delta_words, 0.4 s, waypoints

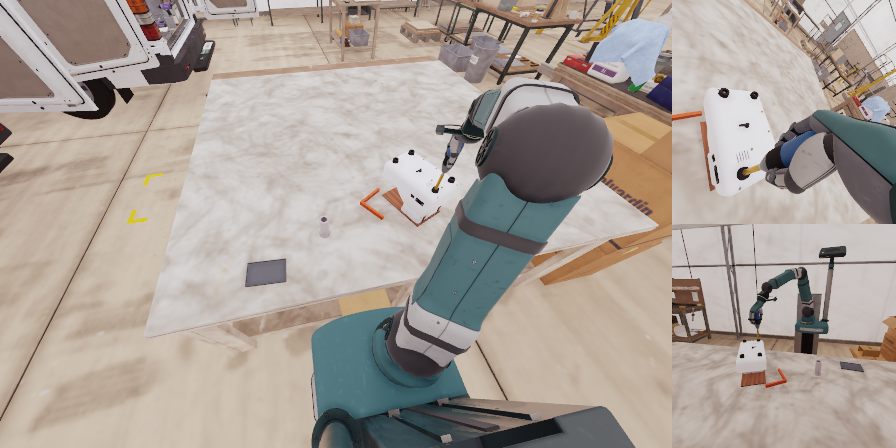R 368 462 595, 2 100 -7, 35 6 93, 28, tips 15 25 124, 24 68 125, 6 67 125. Base. Camera 789, 0 80 59, 100 0 0

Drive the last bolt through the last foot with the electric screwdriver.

R near 1 tipaway 0 close 15t502530489i498485495m500487496 B500500500
